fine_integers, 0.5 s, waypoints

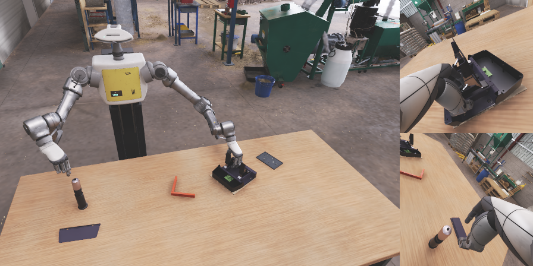R 683 -313 1029, 1 0 -100, 83 56 1, 24, tips 14 22 134, 16 79 136, 7 47 80, -11 44 71. L 620 565 799, 7 -17 -98, -92 -40 1, 21, tips 16 -32 134, 26 -69 135, 7 -69 135, -12 -69 131. Base. Camera 1690 -12 1892, -77 26 -58, 30 95 4
68259,-31348,102869,14698,27674,53,2409,1396,2239,13388,1589,7865,13556,676,4671,8028,-1086,4369,7126,61996,56503,79936,25328,-16503,2292,2066,1560,-3226,13351,2558,-6911,13497,654,-6913,13471,-1164,-6889,13124,0,0,0

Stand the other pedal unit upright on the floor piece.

68249,-31365,102869,14701,27678,68,2417,1442,2219,13384,1585,7855,13557,674,4673,8039,-1090,4409,7068,61950,56474,79915,25328,-16504,2308,2844,1516,-2771,13383,2542,-7394,13519,668,-7389,13497,-1168,-7422,13144,-2,1,0
